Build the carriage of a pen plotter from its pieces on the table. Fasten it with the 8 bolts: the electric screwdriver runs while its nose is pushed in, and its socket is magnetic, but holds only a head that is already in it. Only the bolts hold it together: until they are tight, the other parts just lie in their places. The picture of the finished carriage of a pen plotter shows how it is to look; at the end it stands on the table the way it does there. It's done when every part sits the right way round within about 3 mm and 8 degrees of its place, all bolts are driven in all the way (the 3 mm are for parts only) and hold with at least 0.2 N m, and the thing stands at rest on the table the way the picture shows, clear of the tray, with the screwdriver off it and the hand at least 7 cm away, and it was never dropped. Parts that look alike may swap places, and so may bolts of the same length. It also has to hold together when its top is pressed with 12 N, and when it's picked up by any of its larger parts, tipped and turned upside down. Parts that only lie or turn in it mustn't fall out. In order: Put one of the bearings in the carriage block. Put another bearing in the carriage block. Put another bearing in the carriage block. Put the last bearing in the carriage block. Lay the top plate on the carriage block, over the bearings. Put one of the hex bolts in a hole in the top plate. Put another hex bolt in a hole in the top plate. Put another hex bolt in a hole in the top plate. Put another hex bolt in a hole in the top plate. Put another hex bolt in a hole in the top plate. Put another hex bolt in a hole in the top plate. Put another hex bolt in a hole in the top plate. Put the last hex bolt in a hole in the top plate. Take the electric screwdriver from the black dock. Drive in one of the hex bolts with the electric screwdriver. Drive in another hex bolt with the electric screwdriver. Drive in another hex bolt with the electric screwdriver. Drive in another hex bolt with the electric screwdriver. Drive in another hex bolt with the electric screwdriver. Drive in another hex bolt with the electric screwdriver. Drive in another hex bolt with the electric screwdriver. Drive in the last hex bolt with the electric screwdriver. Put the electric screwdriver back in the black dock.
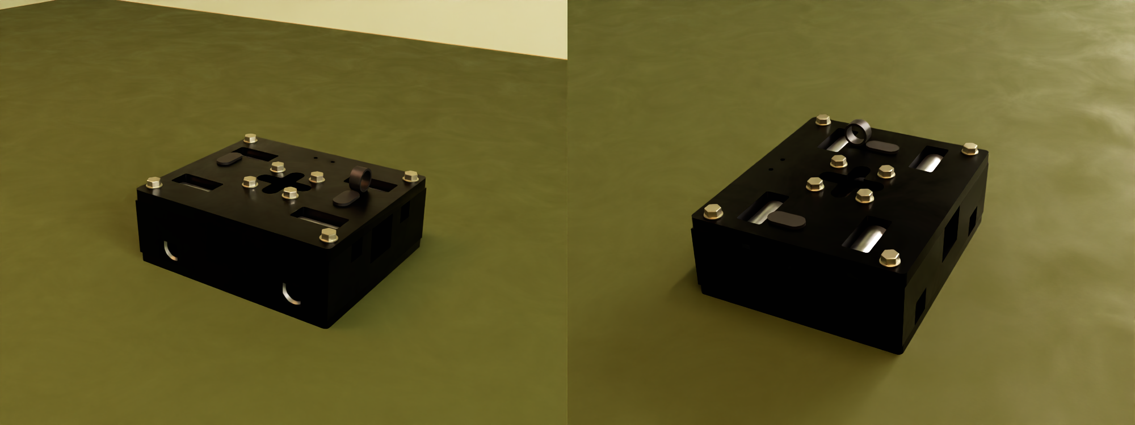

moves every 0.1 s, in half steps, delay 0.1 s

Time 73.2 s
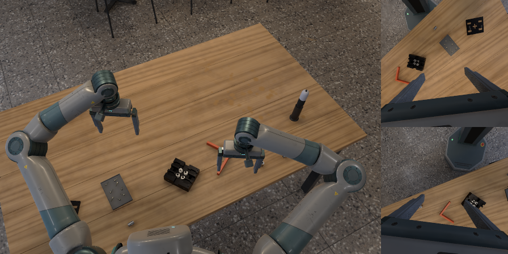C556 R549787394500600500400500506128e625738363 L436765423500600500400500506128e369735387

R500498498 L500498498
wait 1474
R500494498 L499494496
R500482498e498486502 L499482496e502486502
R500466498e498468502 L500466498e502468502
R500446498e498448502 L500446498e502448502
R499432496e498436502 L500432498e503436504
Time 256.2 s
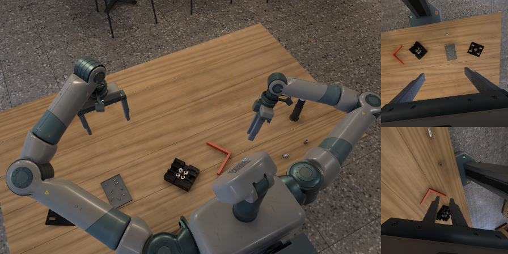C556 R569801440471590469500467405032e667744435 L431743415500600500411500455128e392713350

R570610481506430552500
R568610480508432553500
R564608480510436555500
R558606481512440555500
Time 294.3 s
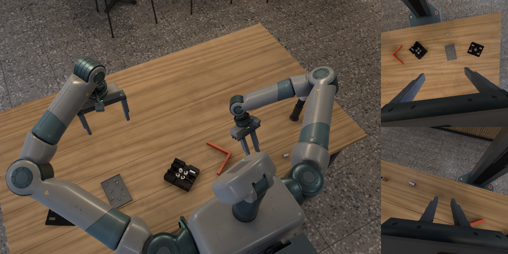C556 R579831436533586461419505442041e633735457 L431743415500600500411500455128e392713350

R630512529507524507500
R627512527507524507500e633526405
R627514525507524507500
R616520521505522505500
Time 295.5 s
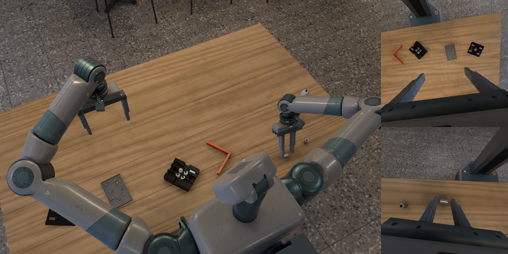C556 R619845445515590460406500465041e672743430 L431743415500600500411500455128e392713350

hold
hold
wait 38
R498502498
R498506500
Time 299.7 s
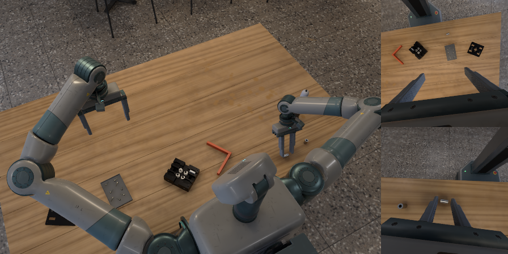C556 R619845445515591460406500465041e672744430 L431743415500600500411500455128e392713350

R498512500
R498516500500498500500
R500516500
R500512500
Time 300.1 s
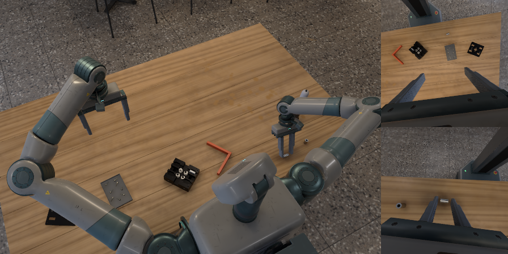C556 R619848446515590460406500465041e671744431 L431743415500600500411500455128e392713350

R500506500
hold
hold
R500498498500500500460
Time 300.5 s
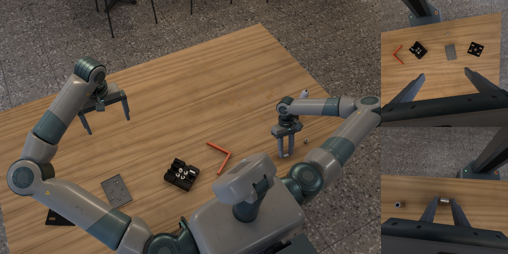C556 R619849446515590460406500465041e670744432 L431743415500600500411500455128e392713350

hold
hold
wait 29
R500494498
R500486498
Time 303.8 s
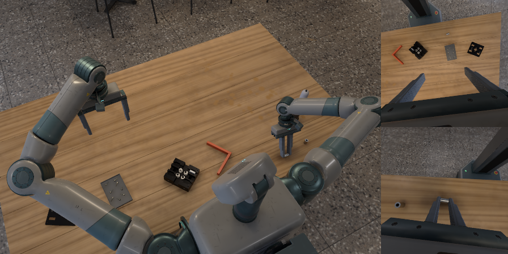C556 R619849446515590460406500465025e670745432 L431743415500600500411500455128e392713350

R498470498
R497452496
R487442494500494502500
R472440490501486506500
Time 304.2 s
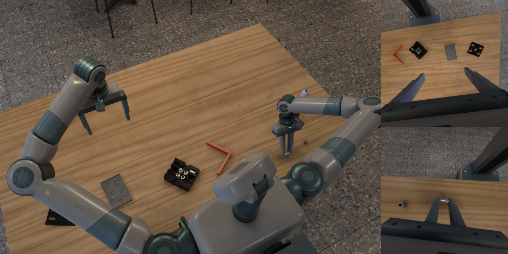C556 R619844446515591460407500464025e671744431 L431743415500600500411500455128e392713350

R443448482500472512500
R413456475498458516500
R388466466499444520500e442484557
R375472460500436524500
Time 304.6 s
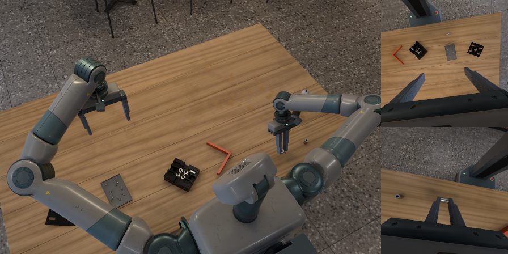C556 R610836443515592463414494450025e671742432 L432743415500600500411500455128e392713350

R366476457500432526500
R364480458498430527500e402488577
R364480456498430525500 Le504504501
R363482452498430525500e378486579
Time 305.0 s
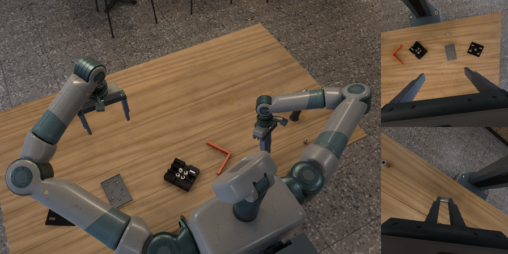C556 R588833437516594469440484421025e658740443 L431743415500600500411500455128e391713350

R363484448499428522500 Le505510503
R363480450499428522500e359484572
R365484447499428520500 Le505508503
R365486449497428521500e345492556
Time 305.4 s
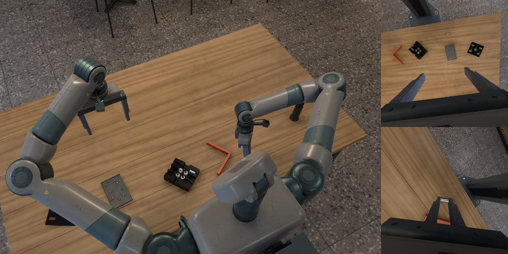C556 R566830430516595475478478405025e638739455 L431743415500600500411500455128e391713350

R365494449497426519500 Le505506503
R363496450499426518500e332500537
R363502450498426516500
R361502450498428516500
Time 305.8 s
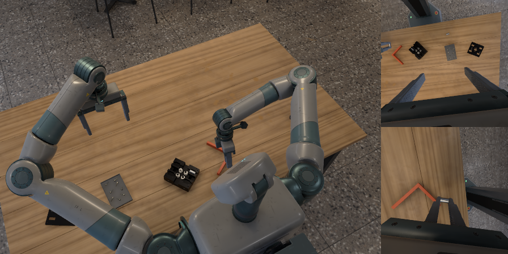C556 R544830422516597480521477405025e612738464 L431743415500600500411500455128e392713350

R363504452498426514500
R363504452498426514500e333510493
R368504453500426512500
R372504454500428512500
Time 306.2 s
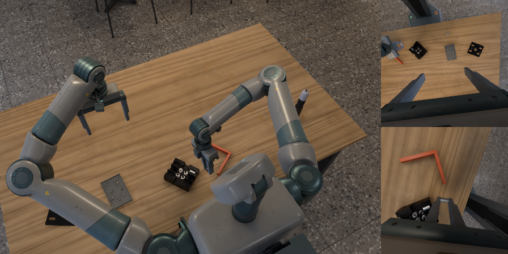C556 R522830414516598486559479422025e584740465 L431743415500600500411500455128e392713350

R389510460500436510500
R408520467499446508500
R438528477499462506500
R468532487
